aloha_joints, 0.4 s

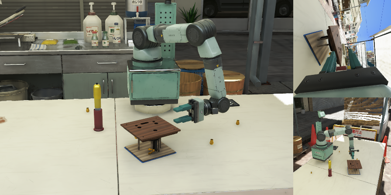R joints -33 73 9 98 -80 97 -96, 433 56 128, 41 -91 -5, 1 -5 100, 40. Camera 1838 -210 707, -94 9 -33, 9 100 1
[-0.571, 1.275, 0.160, 1.718, -1.388, 1.698, -1.683, 0.42]

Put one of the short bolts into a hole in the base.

[-0.623, 1.165, 0.270, 1.759, -1.162, 1.678, -1.493, 1.00]
